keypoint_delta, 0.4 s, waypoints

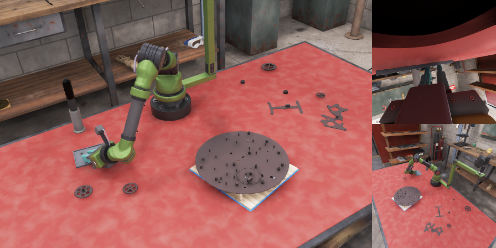R -400 892 1053, -72 47 51, -57 0 -82, 17. Camera 917, -4 59 81, 100 6 0

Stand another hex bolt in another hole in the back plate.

R500503501501501499501501499
